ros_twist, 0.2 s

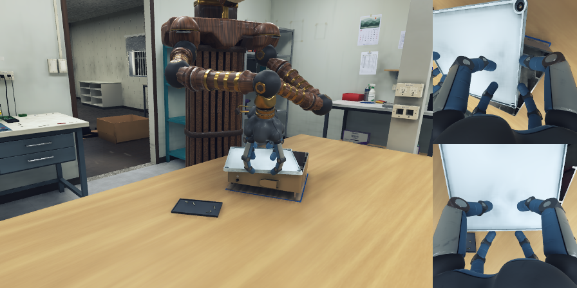R 803 -158 888, -26 16 -95, 93 30 -21, 87, tips 0 -49 179, 50 0 178, -5 57 180, -56 8 180. L 597 -47 885, 29 -15 -95, -93 -29 -23, 73, tips 0 55 179, 39 0 176, 0 -38 176, -52 7 178. Base. Camera 1654 -654 1198, -91 34 -25, 35 94 1

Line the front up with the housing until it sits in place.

right_twist: {linear: {x: 0.000, y: 0.002, z: 0.004}, angular: {x: 0.00, y: 0.00, z: 0.00}}
right_gripper: {position: 0.071}
right_thumb: {thumb_x: 0.000, thumb_y: 0.000, thumb_z: 0.000}
right_index: {index_x: 0.000, index_y: 0.000, index_z: 0.000}
right_middle: {middle_x: 0.015, middle_y: -0.015, middle_z: -0.005}
right_ring: {ring_x: 0.015, ring_y: -0.017, ring_z: -0.005}
left_twist: {linear: {x: 0.000, y: 0.000, z: 0.000}, angular: {x: 0.00, y: 0.00, z: 0.00}}
left_gripper: {position: 0.060}
left_thumb: {thumb_x: 0.000, thumb_y: 0.006, thumb_z: 0.001}
left_index: {index_x: 0.006, index_y: 0.000, index_z: 0.003}
left_middle: {middle_x: 0.000, middle_y: -0.005, middle_z: 0.003}
left_ring: {ring_x: -0.005, ring_y: 0.001, ring_z: 0.005}
cmd_vel: {linear: {x: 0.000, y: 0.000}, angular: {z: 0.00}}
